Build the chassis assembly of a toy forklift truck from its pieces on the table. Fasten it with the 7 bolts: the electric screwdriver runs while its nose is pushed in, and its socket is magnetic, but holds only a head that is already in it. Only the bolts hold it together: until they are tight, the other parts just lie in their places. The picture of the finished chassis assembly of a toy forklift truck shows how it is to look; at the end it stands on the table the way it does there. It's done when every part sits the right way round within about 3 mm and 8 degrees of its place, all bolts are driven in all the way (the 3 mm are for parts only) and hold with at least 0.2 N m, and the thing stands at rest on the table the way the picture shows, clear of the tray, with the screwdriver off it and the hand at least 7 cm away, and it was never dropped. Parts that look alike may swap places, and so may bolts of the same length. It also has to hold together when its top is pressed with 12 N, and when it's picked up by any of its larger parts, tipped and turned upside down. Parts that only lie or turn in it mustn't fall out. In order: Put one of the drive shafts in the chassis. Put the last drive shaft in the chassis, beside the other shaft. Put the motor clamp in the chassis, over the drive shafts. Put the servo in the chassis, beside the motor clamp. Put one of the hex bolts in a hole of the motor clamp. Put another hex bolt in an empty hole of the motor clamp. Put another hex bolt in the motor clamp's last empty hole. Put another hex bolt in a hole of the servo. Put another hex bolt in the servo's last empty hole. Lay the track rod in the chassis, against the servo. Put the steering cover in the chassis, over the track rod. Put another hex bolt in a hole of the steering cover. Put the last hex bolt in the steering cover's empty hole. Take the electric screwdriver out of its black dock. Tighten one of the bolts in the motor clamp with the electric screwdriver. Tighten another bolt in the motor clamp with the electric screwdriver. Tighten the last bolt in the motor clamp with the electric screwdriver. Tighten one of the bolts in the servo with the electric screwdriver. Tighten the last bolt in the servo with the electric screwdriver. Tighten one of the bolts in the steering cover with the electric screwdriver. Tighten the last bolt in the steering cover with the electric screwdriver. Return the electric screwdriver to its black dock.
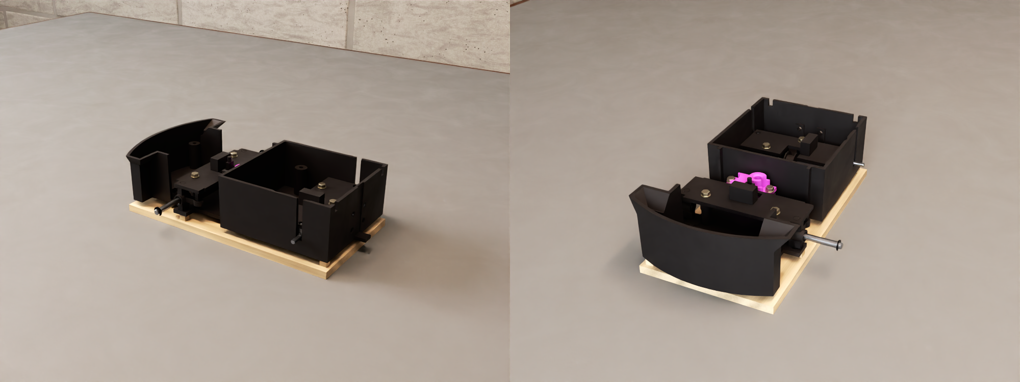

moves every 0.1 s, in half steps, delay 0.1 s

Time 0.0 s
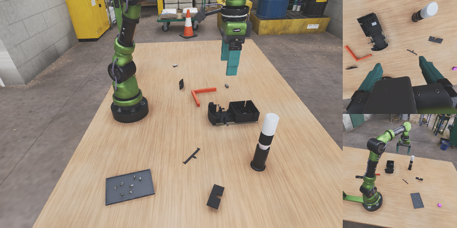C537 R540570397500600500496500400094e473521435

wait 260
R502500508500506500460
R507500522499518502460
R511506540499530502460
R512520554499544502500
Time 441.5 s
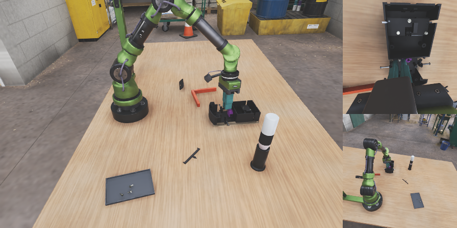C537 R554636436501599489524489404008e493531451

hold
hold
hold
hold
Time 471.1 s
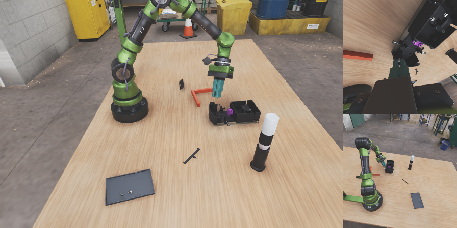C537 R546626440486594469566485426006e489528455

R545504438551530477500
R534516450541524483500
R521526468528516490500
R508530489
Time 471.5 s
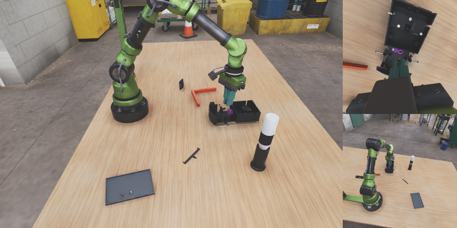C537 R554628428498600504549504413006e491530441

R501526498503502499500
R498514504
hold
hold
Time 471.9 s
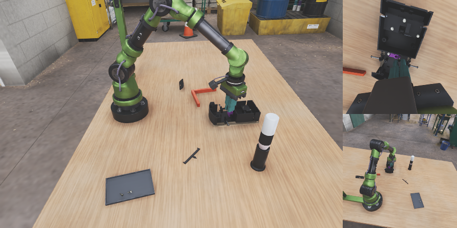C537 R554632427500600507547506412006e492531440

R500500500
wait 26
R503504499
R504508497
R502512496
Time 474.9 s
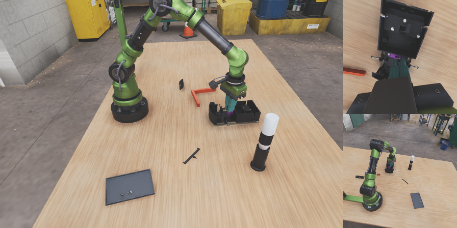C537 R555633427499600507547506412006e493532440

R500512500
R499510502
R501508503
R502506501
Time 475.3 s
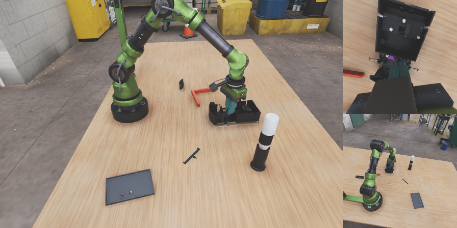C537 R555635427499600507547506412006e494533440

R500504500
hold
R500504500
hold
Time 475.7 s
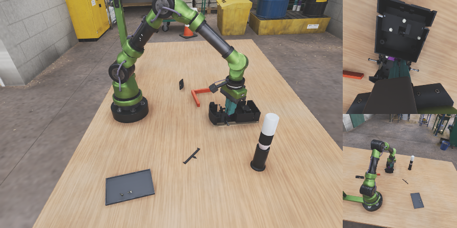C537 R555636427499600507547506412006e494533440

hold
hold
hold
hold
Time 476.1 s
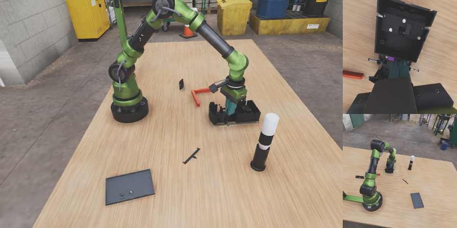C537 R555636427499600507547506412006e494533440

hold
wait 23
R500502500500500500515
R500502500500500500504
hold
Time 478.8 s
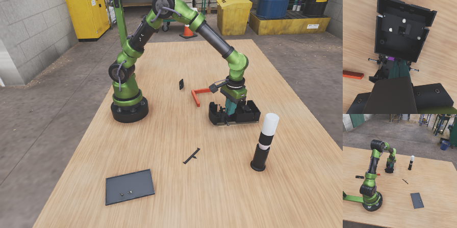C537 R555636427499600507547507412006e494533440

hold
hold
hold
hold
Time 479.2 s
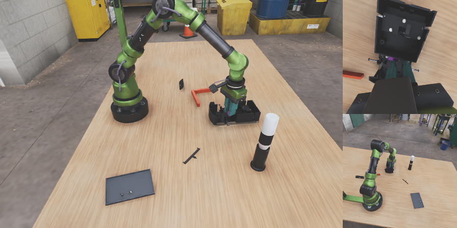C537 R555636427499600507547507412010e494533440

hold
hold
hold
hold
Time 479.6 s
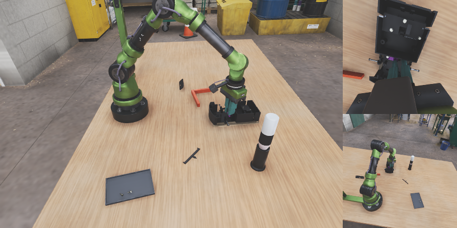C537 R555636427499600507547507412010e494533440

hold
hold
hold
hold
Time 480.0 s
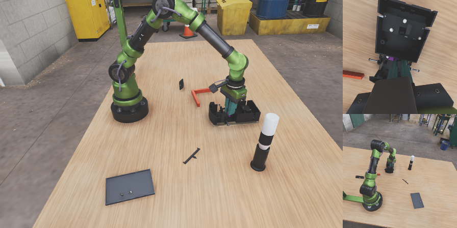C537 R555636427499600507547507412010e494533440

hold
hold
hold
hold
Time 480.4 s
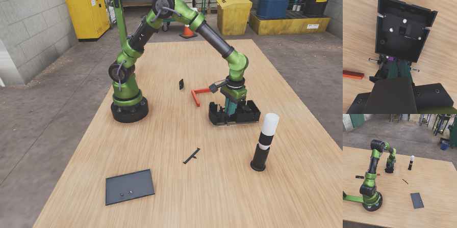C537 R555636427499600507547507412010e494533440

hold
hold
hold
hold
hold
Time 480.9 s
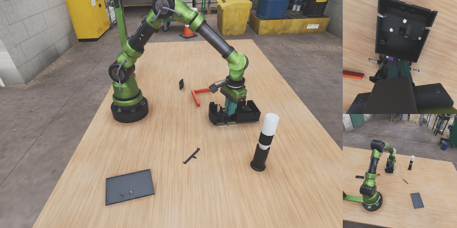C537 R555636427499600507547507412010e494533440

hold
hold
hold
hold
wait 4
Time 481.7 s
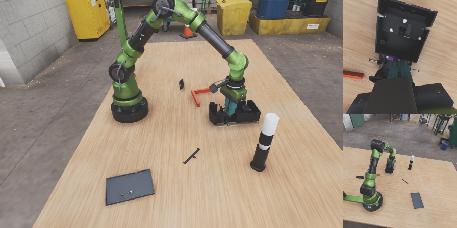C537 R555636427499600507547507412010e494533440

hold
hold
hold
hold
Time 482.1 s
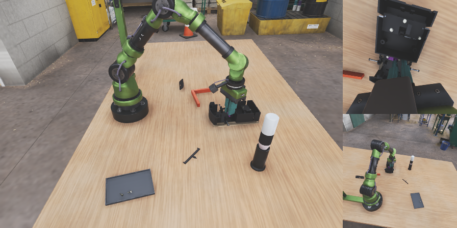C537 R555636427499600507547507412010e494533440

hold
hold
hold
hold
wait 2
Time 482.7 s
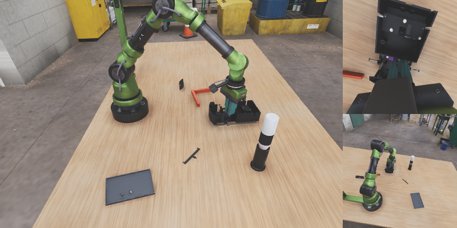C537 R555636427499600507547507412010e494533440

hold
hold
hold
hold
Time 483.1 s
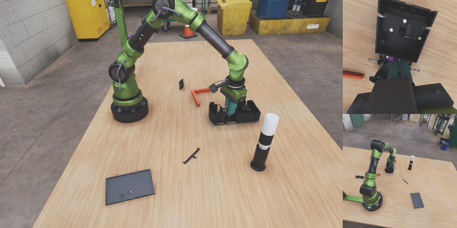C537 R555636427499600507547507412010e494533440

hold
hold
hold
hold
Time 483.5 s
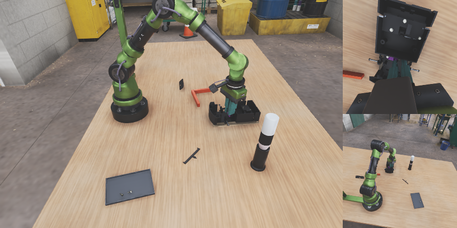C537 R555636427499600507547507412010e494533440

hold
hold
hold
hold
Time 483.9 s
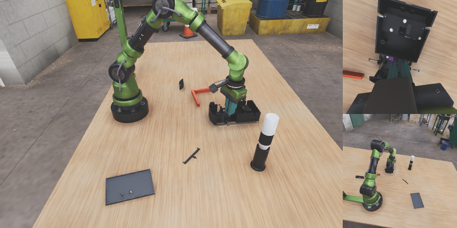C537 R555636427499600507547507412010e494533440

hold
hold
hold
hold
hold
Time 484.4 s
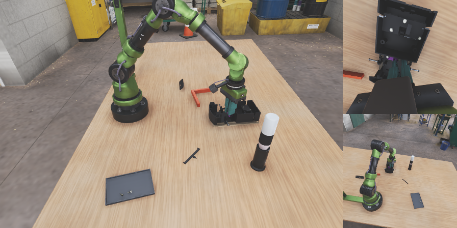C537 R555636427499600507547507412010e494533440

hold
hold
hold
hold
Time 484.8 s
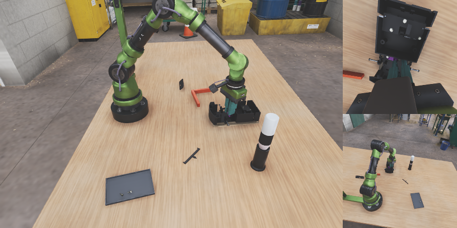C537 R555636427499600507547507412010e494533440

hold
hold
hold
hold
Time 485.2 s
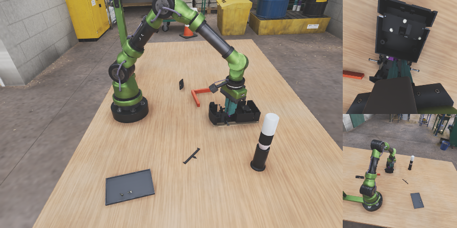C537 R555636427499600507547507412010e494533440

hold
hold
hold
hold
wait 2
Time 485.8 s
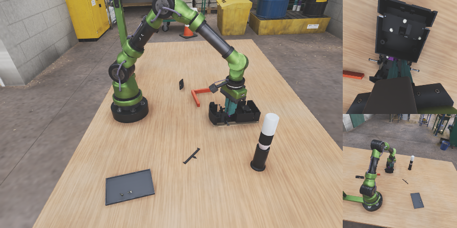C537 R555636427499600507547507412010e494533440

hold
hold
hold
hold
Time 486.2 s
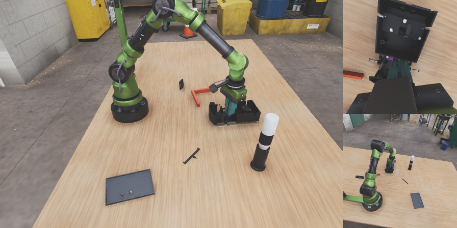C537 R555636427499600507547507412010e494533440

hold
hold
hold
hold
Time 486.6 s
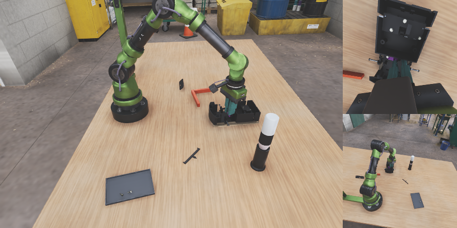C537 R555636427499600507547507412010e494533440

hold
hold
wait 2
R498494499
R497472501
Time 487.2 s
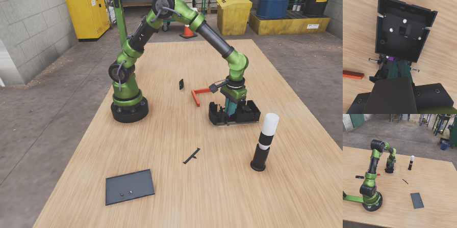C537 R555636427499600507547507412010e494533440

R494458499499506502500
R485464494500520504500
R472478489502536508500
R457486484505552512500
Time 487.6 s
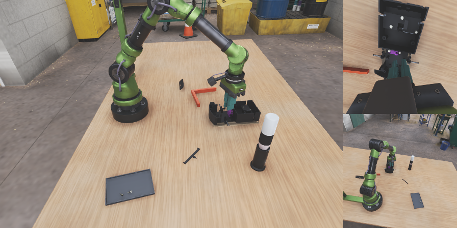C537 R551629426497600508534508406010e490529441

R449490482505564516505
R449496482502570517500
R451500485501568519500
R451502485501568519500
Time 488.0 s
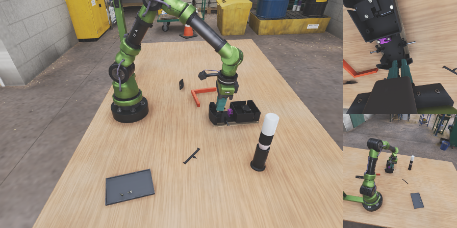C537 R542627423492599512490512401010e487528441

R452502483499568520500
R455502483498568521500
R458504482497566523500
R458506480497566523500
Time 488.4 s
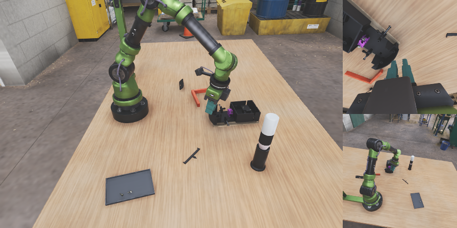C537 R532628420485597518442506419015e486527441

R461504479494566524500
R465504481493566526500
R469504481491566525500
R472504480491564525500
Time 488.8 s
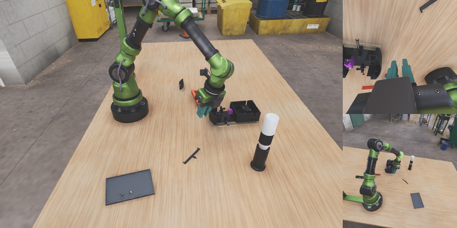C537 R523629415477594524408487462015e488528441

R474506481490564527500
R476506481488564527500e527520505
R479506480487562529500
R480506478486562531500
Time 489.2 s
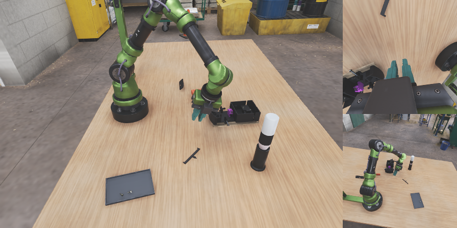C537 R518630411471592528405469503015e492531441

R481506476484562530500
R485508476484562530500
R488508476483560532500
R490506472482560534500
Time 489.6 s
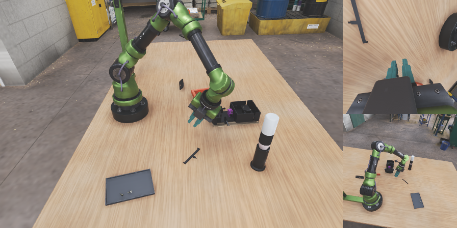C537 R514631405464587533431451553015e500538441

R491506470480558533500
R492506468479558534500
R493508467478558536500
R495510463477556535500
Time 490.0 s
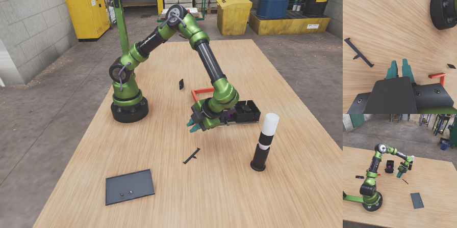C537 R513633399457582538475449582015e507547438

R497512462477554535500
R497514462476554537500
R497514460473554538500
R497512455473552538500
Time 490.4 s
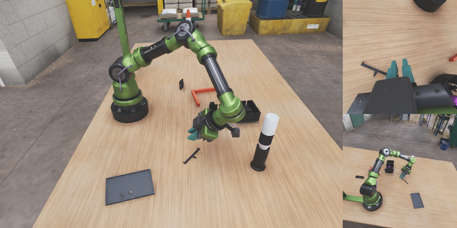C537 R512635392452578541517462591015e512556434

R499514454473550538500
R500516453474548536500
R502518458476540532500
R500522470483528523500
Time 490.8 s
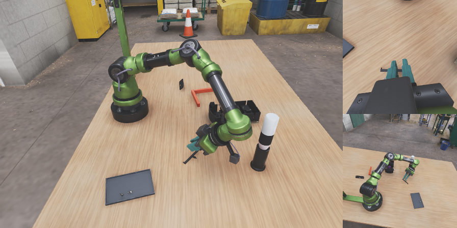C537 R512639381447571545559493580015e515572423

R500520484491516513500
R499510493495506504500
hold
hold
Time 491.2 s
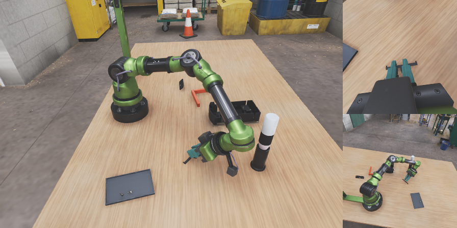C537 R512641378446570546565500576015e516576420

hold
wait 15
R500502500
R500506500
R503512499
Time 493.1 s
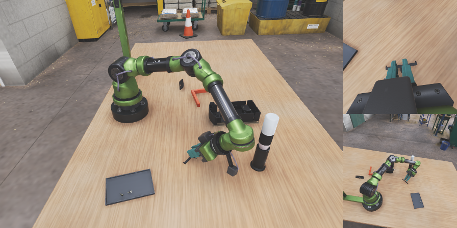C537 R512641379446571546565500576015e516576421

R501512498
R500508500
R500506500
hold
